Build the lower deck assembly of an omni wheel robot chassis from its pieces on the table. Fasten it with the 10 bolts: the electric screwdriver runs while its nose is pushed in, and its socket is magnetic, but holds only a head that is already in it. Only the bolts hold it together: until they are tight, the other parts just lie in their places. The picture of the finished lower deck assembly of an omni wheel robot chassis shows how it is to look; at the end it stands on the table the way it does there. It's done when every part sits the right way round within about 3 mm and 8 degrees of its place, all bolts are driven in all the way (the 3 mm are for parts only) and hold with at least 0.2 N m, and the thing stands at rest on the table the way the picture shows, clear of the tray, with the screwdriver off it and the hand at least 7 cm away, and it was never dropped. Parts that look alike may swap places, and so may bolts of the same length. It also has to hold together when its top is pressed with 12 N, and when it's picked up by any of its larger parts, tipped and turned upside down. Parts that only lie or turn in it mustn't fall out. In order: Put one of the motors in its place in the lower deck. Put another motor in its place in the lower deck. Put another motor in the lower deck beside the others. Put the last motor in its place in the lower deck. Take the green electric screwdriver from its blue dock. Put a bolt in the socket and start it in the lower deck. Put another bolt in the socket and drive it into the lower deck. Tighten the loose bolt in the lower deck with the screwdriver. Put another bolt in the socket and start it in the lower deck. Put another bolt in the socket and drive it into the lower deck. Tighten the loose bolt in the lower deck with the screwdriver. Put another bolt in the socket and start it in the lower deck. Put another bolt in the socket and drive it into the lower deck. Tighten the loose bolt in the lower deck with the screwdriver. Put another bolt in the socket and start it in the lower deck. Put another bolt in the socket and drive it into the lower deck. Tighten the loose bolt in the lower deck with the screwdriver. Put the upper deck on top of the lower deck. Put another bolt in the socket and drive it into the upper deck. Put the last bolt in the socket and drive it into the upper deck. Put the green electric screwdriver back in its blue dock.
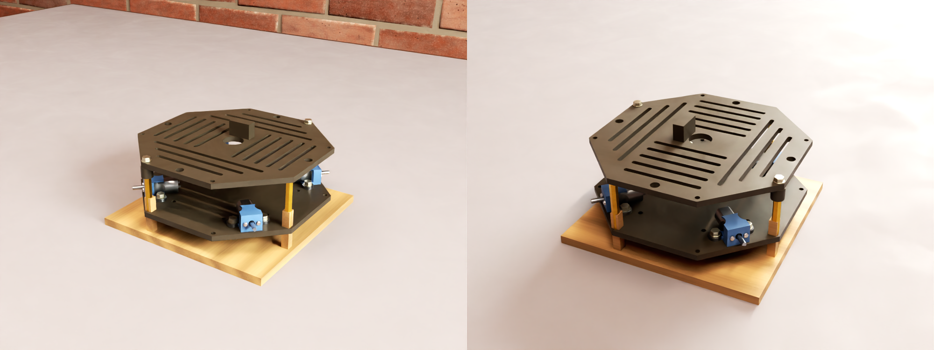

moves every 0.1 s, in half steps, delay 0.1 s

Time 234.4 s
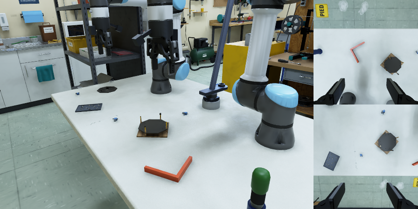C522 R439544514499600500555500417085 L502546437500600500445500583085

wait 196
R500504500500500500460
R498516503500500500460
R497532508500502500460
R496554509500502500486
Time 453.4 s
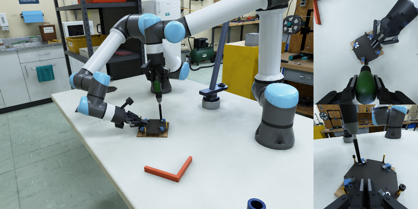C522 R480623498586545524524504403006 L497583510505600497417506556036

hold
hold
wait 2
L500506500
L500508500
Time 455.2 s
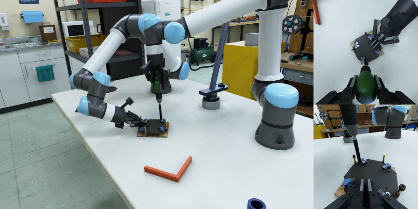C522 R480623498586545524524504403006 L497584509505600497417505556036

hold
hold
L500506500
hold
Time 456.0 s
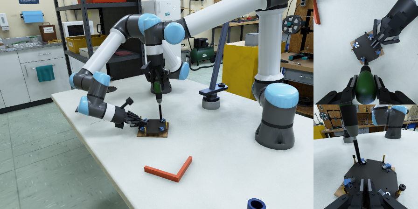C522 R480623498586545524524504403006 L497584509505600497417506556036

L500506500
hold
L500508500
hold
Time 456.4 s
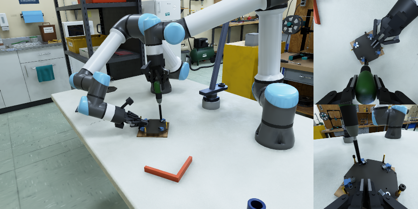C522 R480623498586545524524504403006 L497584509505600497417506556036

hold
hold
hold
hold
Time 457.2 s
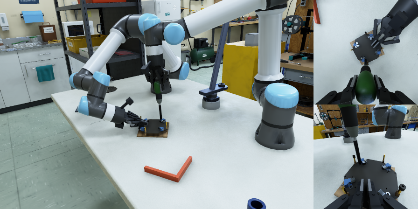C522 R480623498586545524524504403006 L497585510505600497417506556036

hold
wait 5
L500504500
L500498500
L501492498
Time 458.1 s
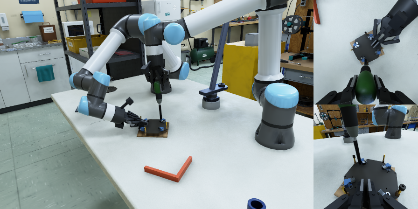C522 R480623498586545524524504403006 L497584510505600497417506556036

L501490498
L500490500
L500490500
hold
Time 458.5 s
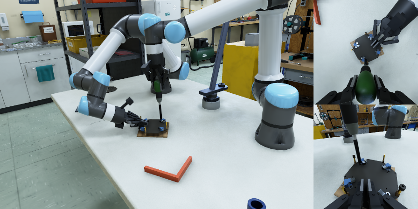C522 R480623498586545524524504403006 L498583509505600497417506556036

hold
hold
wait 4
L499494502
L499488502
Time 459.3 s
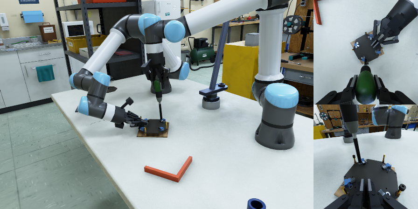C522 R480623498586545524524504403006 L497582510505600497417506556036

L503486495502500501500
L511490488503500502500
L518496478507500505500
L523498470510500507500
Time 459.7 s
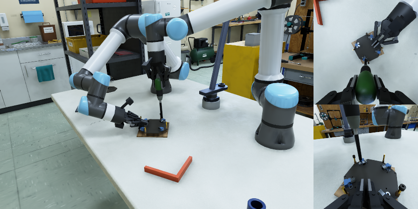C522 R480623498586545524524504403006 L500580507503600500417502556036

L523498470509500508500
L519500477507500507500
L512500486505500503500
L503498495
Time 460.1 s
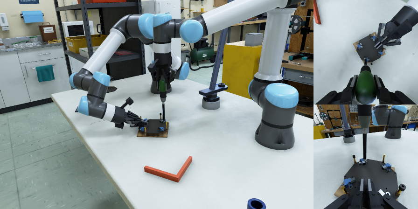C522 R480623498586545524524504403006 L504580502497600506417494556036

hold
hold
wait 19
L501500498
hold
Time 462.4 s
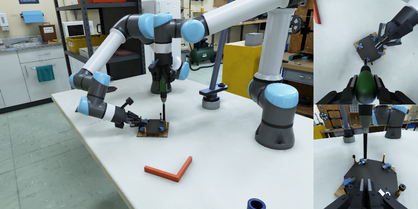C522 R480623498586545524524504403006 L504580502498600506417495556036

L501502498
L500504497
L500506497
L500504500
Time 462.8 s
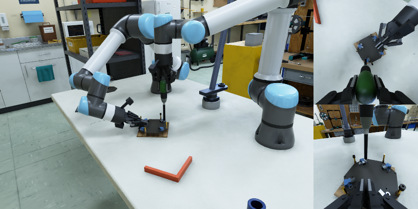C522 R480623498586545524524504403006 L504581501498600506417495556036

L499502502
L498502503
L499504502
L500506500
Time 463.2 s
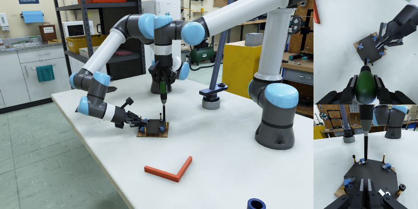C522 R480623498586545524524504403006 L504582502498600506417495556036

L500508500
L500508500
hold
L501508498
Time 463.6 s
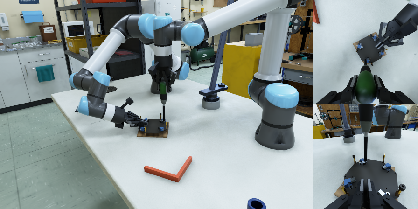C522 R480623498586545524524504403006 L504583501498600506417495556036

L501508498
L500508500
hold
hold
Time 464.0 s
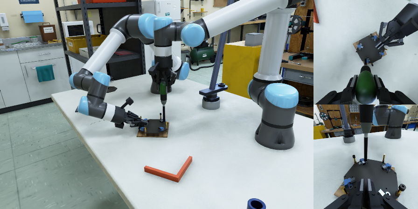C522 R480623498586545524524504403006 L503584501498600506417495556036

hold
L503508500
hold
hold
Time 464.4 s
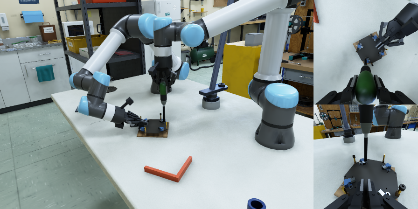C522 R480623498586545524524504403006 L504584501498600506417495556036

L500506500
hold
L500508500
hold
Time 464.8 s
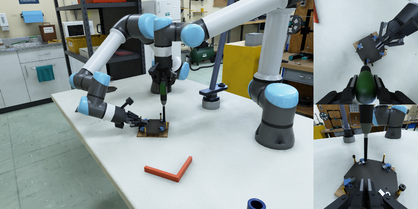C522 R480623498586545524524504403006 L504584501498600506417495556036

hold
hold
hold
L501508498
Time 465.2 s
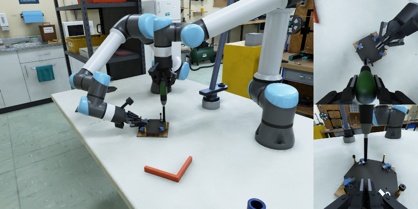C522 R480623498586545524524504403006 L503584501498600506417495556036

hold
hold
L502508501
hold
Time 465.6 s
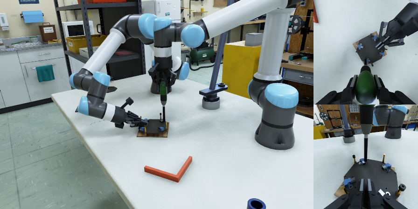C522 R480623498586545524524504403006 L503584501498600506417495556036

hold
hold
L500508500
hold
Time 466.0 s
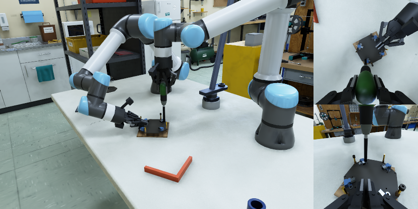C522 R480623498586545524524504403006 L504584501498600506417495556036

hold
hold
L501508498
hold
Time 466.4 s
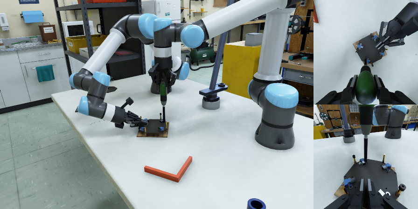C522 R480623498586545524524504403006 L503585501498600506417495556036

hold
hold
hold
L502508501
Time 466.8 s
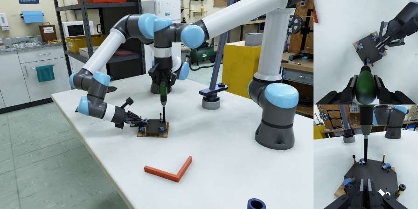C522 R480623498586545524524504403006 L503585501498600506417495556036

hold
hold
L501508498
hold
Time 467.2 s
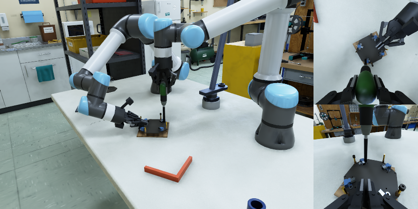C522 R480623498586545524524504403006 L504585501498600506417495556036

hold
hold
hold
hold
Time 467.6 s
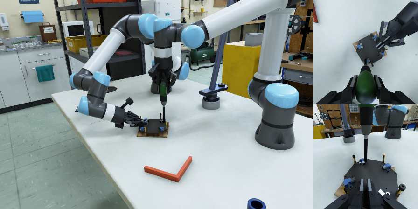C522 R480623498586545524524504403006 L504585501498600506417495556036

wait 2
L500502500
L500494500
L501492498
L503492500
L500490500
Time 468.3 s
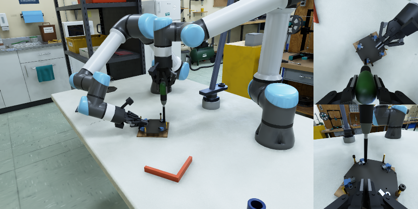C522 R480623498586545524524504403006 L504583501498600506417494556036

hold
L500498500
hold
hold
hold
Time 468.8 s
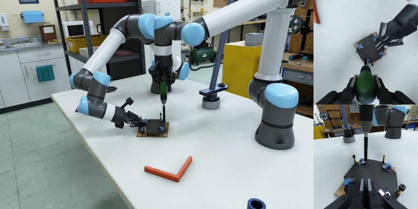C522 R480623498586545524524504403006 L504583501498600506417495556036

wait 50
R503510502 L500492500
R502496501 L500478500
R494480498 L500456500
R475462495 L500434500
R452460496500498503500 L494426498500496500500
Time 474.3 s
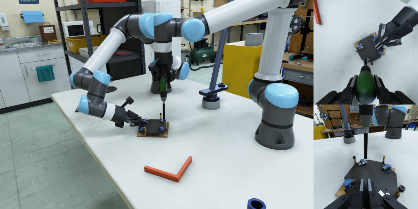C522 R479620497585546524525505403006 L504576501498600506417495556036

R437468507499496509500 L486438500500492500500
R430480524497492515500 L468460500498480499500
R425492545494488523500 L443480502498466499500
R423504561492484529500 L421492501499452497500
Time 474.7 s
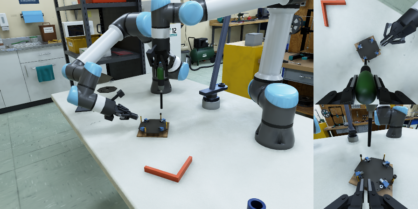C522 R462614502578556527529506405006 L496564501497600505410495542036

R425504565490484532500 L407496501499444497500
R423504566489484534500 L400496501498440499500
R422504567489482534500 L400496501496438499500
R423504568487482532500 L400496501497438498500
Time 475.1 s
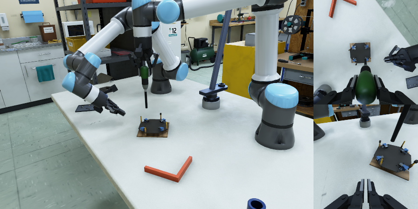C522 R447615515562573530538506408006 L478564502498600502400498504036

R424504567486482531500 L400498501498440499500
R422502567484482533500 L408500499498444499500
R422502567484482533500 L422502500500456500500
R422502567483480532500 L441508500500470500500
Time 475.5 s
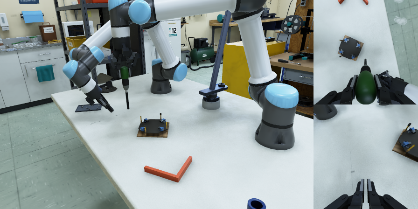C522 R430615530540588527548505412006 L457563502500600500408500461036

R423504566482480529500 L464518502500486500500
R423502566479482530500 L480518501
R423502566478482528500 L493510500
R423502566478482528500
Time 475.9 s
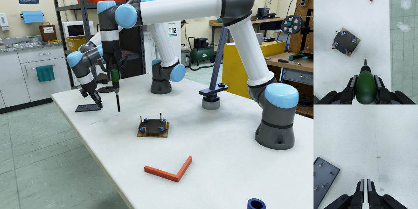C522 R413616544518597517558504419006 L449567502500600500412500452036

R423502566479482527500 L500498500
R423500566477480526500
R424500564476480524500
R425502562474482523500
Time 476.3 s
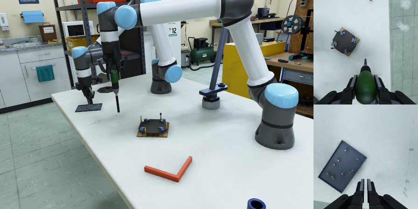C522 R396616559498600502569502427006 L449567502500600500412500452036

R426504561475482522500
R437506551480484518500
R455512540484488513500
R474522523489494509500
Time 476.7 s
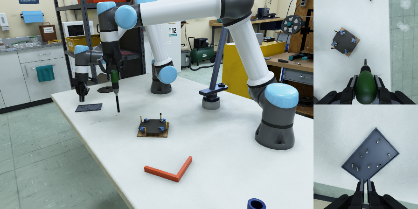C522 R381617571485598484577501436006 L449567502500600500412500452036

R489530509
R497526500
R501514498
hold
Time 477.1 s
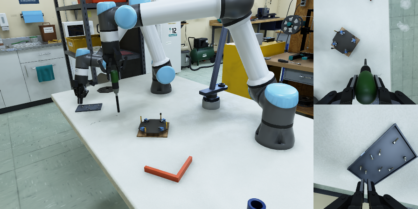C522 R379622573483597480578501437006 L449567502500600500412500452036

hold
hold
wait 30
R500504500
R500508500
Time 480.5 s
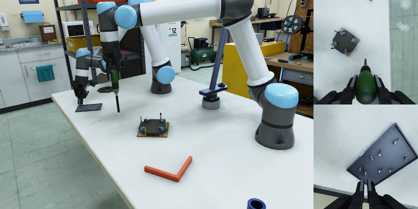C522 R379622573483597481578501437006 L449567502500600500412500452036

R500510500
R498510499
R498510499
R498510499
